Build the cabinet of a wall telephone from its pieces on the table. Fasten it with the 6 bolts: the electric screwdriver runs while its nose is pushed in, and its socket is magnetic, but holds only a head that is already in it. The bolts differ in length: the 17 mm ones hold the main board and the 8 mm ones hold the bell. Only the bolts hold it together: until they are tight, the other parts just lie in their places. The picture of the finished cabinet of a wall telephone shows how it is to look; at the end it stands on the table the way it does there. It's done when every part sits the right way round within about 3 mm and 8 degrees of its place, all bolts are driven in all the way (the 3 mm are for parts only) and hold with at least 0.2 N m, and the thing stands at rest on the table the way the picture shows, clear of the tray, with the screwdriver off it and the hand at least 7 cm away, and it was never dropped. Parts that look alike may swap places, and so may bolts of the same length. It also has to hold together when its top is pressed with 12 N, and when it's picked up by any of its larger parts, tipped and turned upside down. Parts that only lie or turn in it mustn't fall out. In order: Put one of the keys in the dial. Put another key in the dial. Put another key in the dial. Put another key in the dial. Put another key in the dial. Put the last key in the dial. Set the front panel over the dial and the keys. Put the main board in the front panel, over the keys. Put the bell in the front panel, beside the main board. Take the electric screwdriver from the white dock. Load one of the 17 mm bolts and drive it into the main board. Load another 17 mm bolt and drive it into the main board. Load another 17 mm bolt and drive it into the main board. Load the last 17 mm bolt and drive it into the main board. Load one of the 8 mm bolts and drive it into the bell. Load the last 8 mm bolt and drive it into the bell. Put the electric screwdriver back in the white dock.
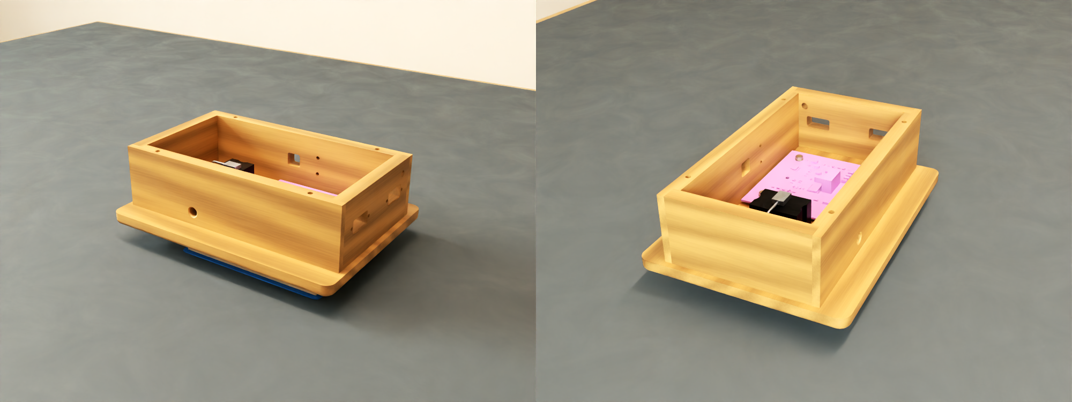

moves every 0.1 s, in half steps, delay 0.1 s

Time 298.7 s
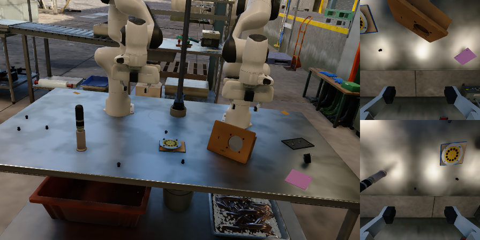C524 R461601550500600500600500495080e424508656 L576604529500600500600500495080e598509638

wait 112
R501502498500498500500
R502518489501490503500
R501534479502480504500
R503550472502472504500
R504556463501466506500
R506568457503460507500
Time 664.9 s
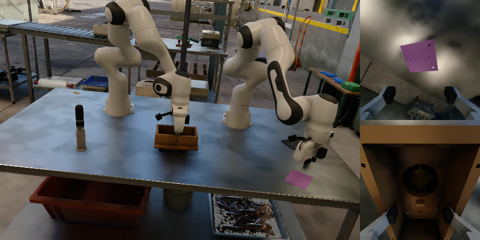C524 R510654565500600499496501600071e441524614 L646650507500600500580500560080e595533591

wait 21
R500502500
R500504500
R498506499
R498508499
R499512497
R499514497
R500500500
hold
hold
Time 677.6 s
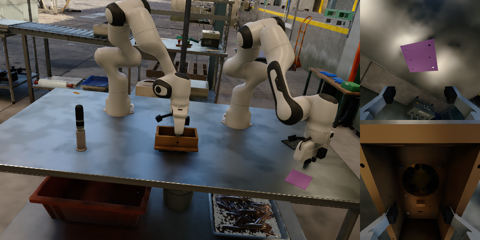C524 R510656565500600499495501600071e441525613 L646650507500600500580500560080e595533591

hold
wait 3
R498498499500500500490
R498498499500500500490
R500498500500500500490
R502500501500500500489
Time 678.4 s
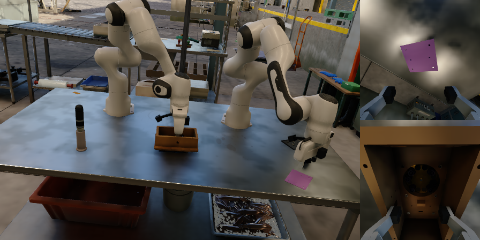C524 R510656564501600498496502600060e441525613 L646650507500600500580500560080e595533591

hold
hold
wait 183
R500496500 L500502504495498504500
R499486502 L497508512487494513500
R498474499 L494512522478490520500
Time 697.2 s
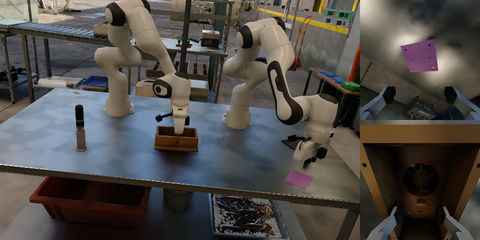C524 R510655564501600498496502600050e441525613 L646650508499600499580502560080e595532591

R499464497 L490514527473488525500
R498462499 L490514531468486532500
R499466502 L491518537465484537500
R498478499 L490520536464486539500
L488520530466486536500
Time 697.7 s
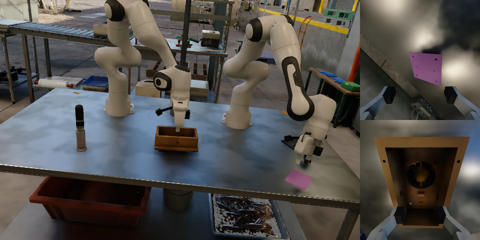C524 R510647564501600498496502600050e439520619 L643654515475593472567537564080e606527597

L488516523472488530500
R500500500 L490514517481492523500
L493512507487496518500
L493510500494498510500
L495508497
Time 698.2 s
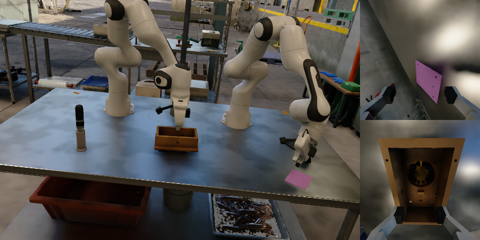C524 R510646564501600498496502600050e439520620 L641658521458575449549566557080e615527598

L497504498499500502500
hold
hold
R500500500 L500500500
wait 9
L498502499
L498506496
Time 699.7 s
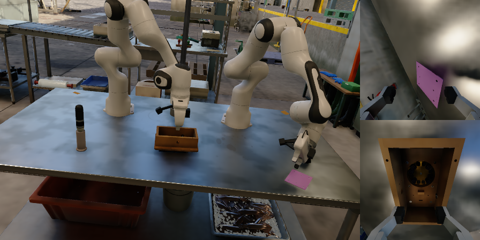C524 R510646564501600498496502600050e439520620 L640659520456573448547568556080e615528597

L496508495
L496508495
L494508494
L494508494
L495508492
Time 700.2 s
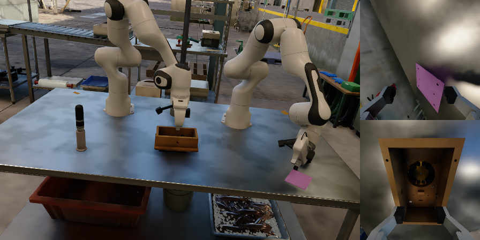C524 R510646564501600498496502600050e439520620 L639661519456573448547568556080e615530596

L495508492
L494508494
L497506498
L498504499
hold
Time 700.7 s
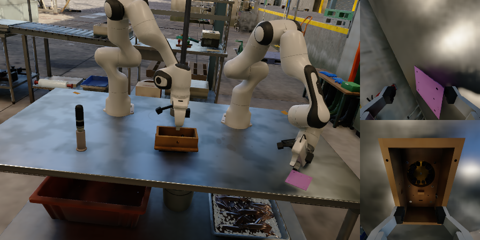C524 R510646564501600498496502600050e439520620 L638663517456573448547568556080e615531594

hold
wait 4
L500496500499500502500
L498492499495500504500
L499488497491500506500
L499484497489500510500
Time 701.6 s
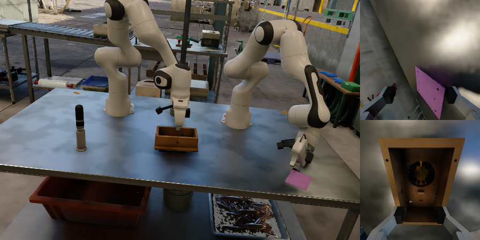C524 R510646564501600498496502600050e439520620 L637663517455572447546569555080e616531594

L498478499488500512500
L497476498486500510500
L498478496488500509500
L498480496492498505475
L498484496498494496500
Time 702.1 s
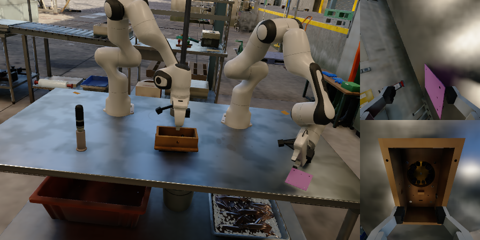C524 R510646564501600498496502600050e439520620 L637657516450561439540579547080e618529597

L496488495504490486463
L497496493507484476500
L498498492506480471474
L499502494503478469500
L499502494500478469491
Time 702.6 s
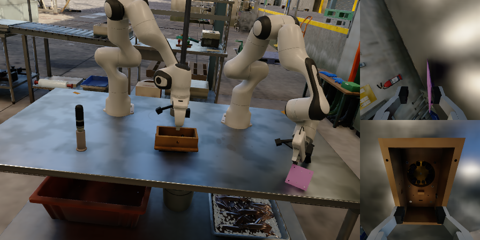C524 R510646564501600498496502600050e439520620 L636655515466569436545572554034e613526599

L499502494498478468500
L500502496497478467492
L501502498496478469500
L504502498495480471495
L502500497495484478500e455508489
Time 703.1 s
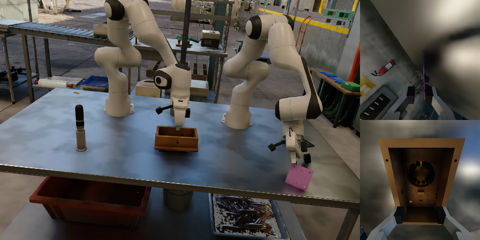C524 R510646564501600498496502600050e439520620 L636655514501572431552559562017e604527597

L500504500496488483500e430514487
L499500502497494489500e434514490
L498498499
L501498498498498499500
L498502499498498499488
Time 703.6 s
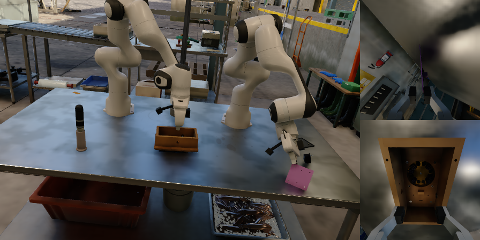C524 R510646564501600498496502600050e439520620 L637655514517569429554554565012e592529595

hold
L502500501500500500500
hold
hold
hold
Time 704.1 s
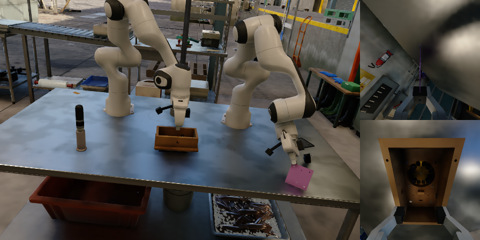C524 R510646564501600498496502600050e439520620 L637655514518568429554554565001e591529595

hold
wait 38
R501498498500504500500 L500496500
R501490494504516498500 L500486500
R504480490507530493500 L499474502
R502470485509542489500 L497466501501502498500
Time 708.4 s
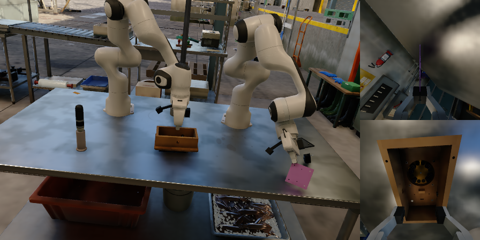C524 R510644564502600500504500600050e439520620 L637653514518568429554554565001e591529595

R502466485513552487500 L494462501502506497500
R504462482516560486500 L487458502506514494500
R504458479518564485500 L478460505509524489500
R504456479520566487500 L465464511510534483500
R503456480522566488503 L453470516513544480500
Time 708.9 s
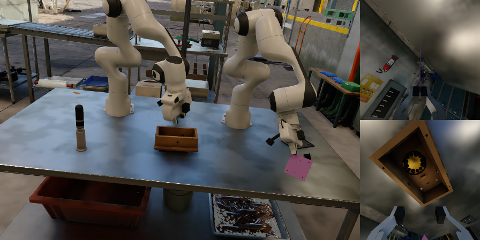C524 R511634559517598509554483582050e436517623 L633643515512571430566547559002e593523603

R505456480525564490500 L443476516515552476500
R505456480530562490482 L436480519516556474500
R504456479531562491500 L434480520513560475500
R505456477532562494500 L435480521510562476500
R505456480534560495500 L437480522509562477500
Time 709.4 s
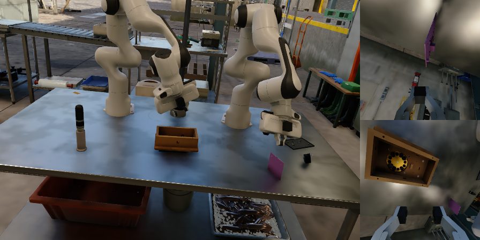C524 R513622553534592518588462529035e434516626 L617636520494578438596522519000e594516613

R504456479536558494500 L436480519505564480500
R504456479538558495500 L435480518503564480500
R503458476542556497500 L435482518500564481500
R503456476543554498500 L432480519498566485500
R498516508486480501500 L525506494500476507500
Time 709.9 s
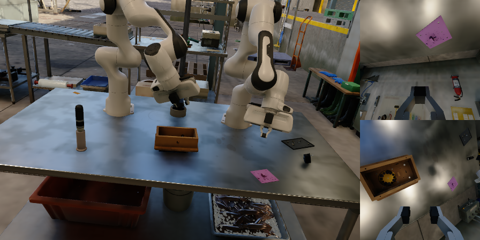C524 R514610547549583526585461463032e432516626 L599631526475583450592503460000e597512625

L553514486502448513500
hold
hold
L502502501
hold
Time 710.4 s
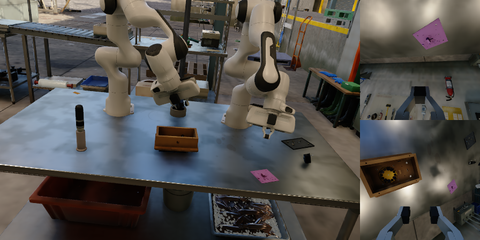C524 R513613549546586524589458480032e432515626 L604632524480582447597507475000e596512623

hold
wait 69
L500512496504508493500
L502528489509520485500
L501544487514530478500
L501552484517538473532
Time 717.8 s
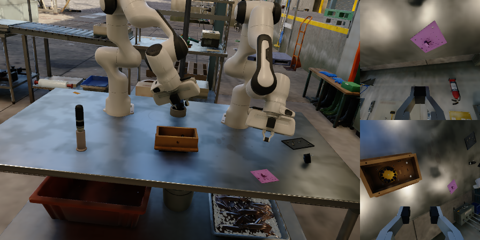C524 R513613549546586524589458480032e432515626 L604636523481586453594502466000e595514620

L502562482522546469500
L504568479524554468500
L504570479528556470500
L505570477528556473500e453552438
L505566480525552478500
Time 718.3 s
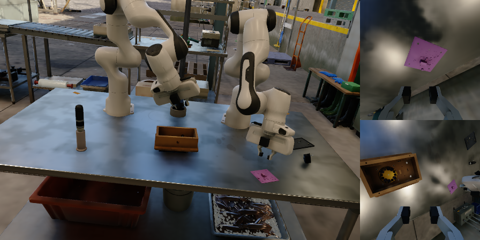C524 R513613549546586524589458480032e432515626 L605654518491598482567492426032e586523604

L505560484522544483500
L504550486516532489500
R500500500 L502542489510522495500
L500532493505512496500
L499524497501504498500
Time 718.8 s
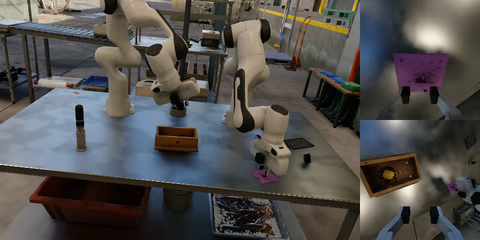C524 R513613549546586524589458480032e432515626 L606668514499600500538500408032e579535592

L501518498
L503516499
hold
L500502500500500500500
hold
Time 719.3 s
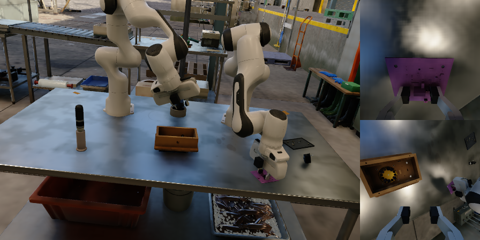C524 R513613549546586524589458480032e432515626 L606672514500600500537500407032e579539589

hold
hold
hold
hold
hold
hold
hold
hold
hold
hold
hold
hold
hold
hold
L500502500500500500468
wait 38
R499500497 L500500500
R492498483497498501500 L500492500
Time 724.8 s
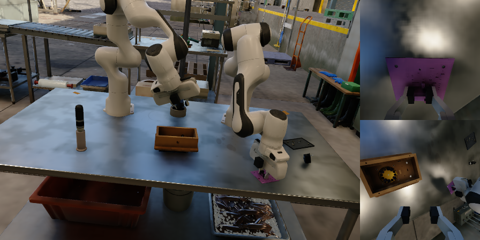C524 R513613549546586524589458480032e432515626 L606672514500600500537500407017e579539589

R483494463495496504500 L500478500
R473492445492494505500 L496464500500502500500e493480519
R466494437491490506500 L492458502500504500500
R457494424490488508500 L481452507500508500500
R453494417489486507500 L472446515501514498500
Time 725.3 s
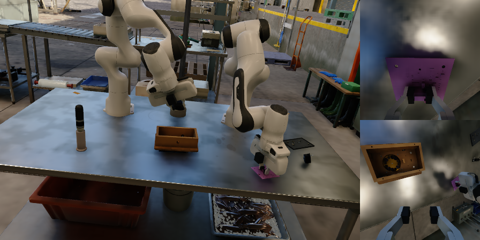C524 R508612538541588522591461487032e431518621 L605666514500600500536500407017e578535593

R444498416488486509500 L455448527501524498500
R439504420486484510500 L442452533500530500500
R430510431485484512500 L429458536502538501500
R421514442485482512500 L419460539503542499500
R415514459485480512500 L413464542501544498500
